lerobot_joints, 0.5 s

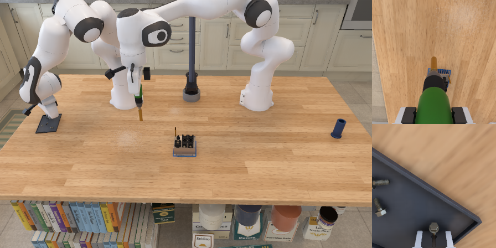R joints -2 39 -51 146 77 30 103, 214 -730 17, 1 0 -100, -70 -72 0, 3. L joints 30 30 32 81 -16 73 -22, 468 -201 331, 0 0 -100, -100 -9 0, 35. Camera 1416 6 894, -79 -2 -61, -2 100 0
{"right_j1.pos": -1.8, "right_j2.pos": 39.1, "right_j3.pos": -51.4, "right_j4.pos": 145.6, "right_j5.pos": 77.3, "right_j6.pos": 30.5, "right_j7.pos": 103.2, "right_grip.pos": 3, "left_j1.pos": 29.6, "left_j2.pos": 30.1, "left_j3.pos": 32.0, "left_j4.pos": 81.1, "left_j5.pos": -16.0, "left_j6.pos": 73.4, "left_j7.pos": -22.3, "left_grip.pos": 43}

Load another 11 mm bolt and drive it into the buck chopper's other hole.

{"right_j1.pos": 4.6, "right_j2.pos": 31.3, "right_j3.pos": -56.8, "right_j4.pos": 147.7, "right_j5.pos": 64.2, "right_j6.pos": 37.1, "right_j7.pos": 103.5, "right_grip.pos": 0, "left_j1.pos": 29.6, "left_j2.pos": 30.1, "left_j3.pos": 32.0, "left_j4.pos": 81.0, "left_j5.pos": -16.0, "left_j6.pos": 73.5, "left_j7.pos": -22.3, "left_grip.pos": 0}
